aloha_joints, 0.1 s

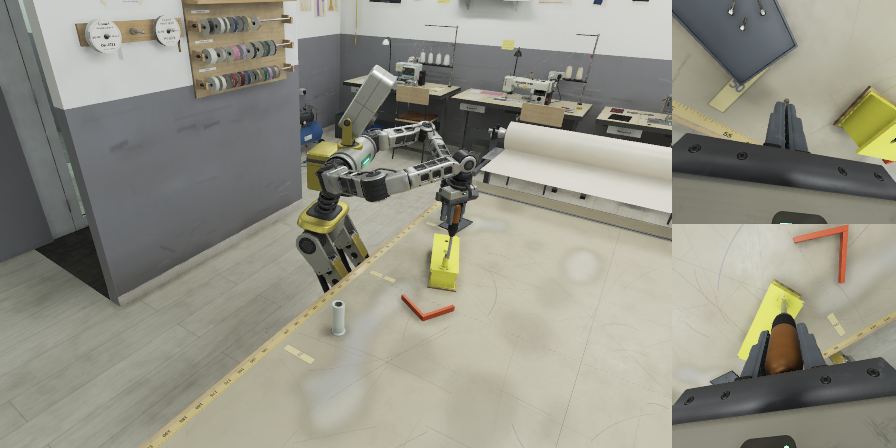R joints 108 40 -92 75 -78 103 -104, 516 -249 287, -1 1 -100, -64 -77 0, 33. L joints 98 49 -115 106 -81 58 75, 428 172 71, 1 -25 -97, 39 -89 23, 2. Torso joints 358. Base. Camera 639 -1623 982, -33 81 -48, 93 38 1
[1.702, 0.862, -2.006, 1.849, -1.417, 1.016, 1.306, 0.01, 1.889, 0.701, -1.600, 1.303, -1.361, 1.805, -1.818, 0.30, 0.358, 0.000, 0.000, 0.000]

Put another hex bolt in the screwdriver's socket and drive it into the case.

[1.655, 0.880, -1.907, 1.891, -1.331, 0.947, 0.998, 0.00, 1.935, 0.709, -1.573, 1.371, -1.324, 1.853, -1.744, 0.00, 0.358, 0.000, 0.000, 0.000]
